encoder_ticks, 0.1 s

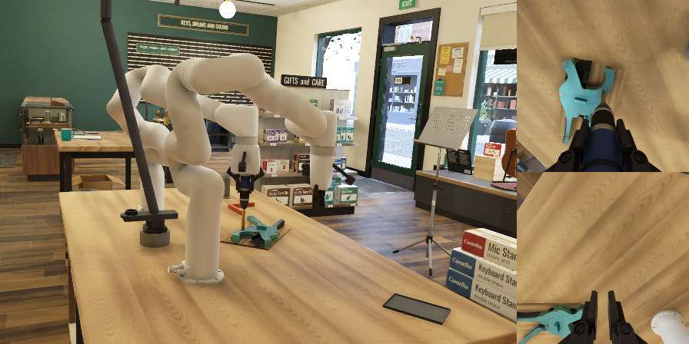R joints 10 -18 -9 139 -3 58 47, 431 -331 961, 1 0 -100, -70 -71 0, 14. L joints -37 -45 78 124 46 73 80, 309 -34 955, 1 -1 -100, -87 50 -1, 35. Camera -349 -1552 1293, 42 89 -17, 91 -41 6
2161,1848,1940,3633,2009,2707,2587,14,1624,1537,2938,3456,2576,2884,2961,35

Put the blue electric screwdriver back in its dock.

2161,1848,1940,3633,2009,2707,2587,14,1629,1533,2942,3468,2584,2872,2958,20
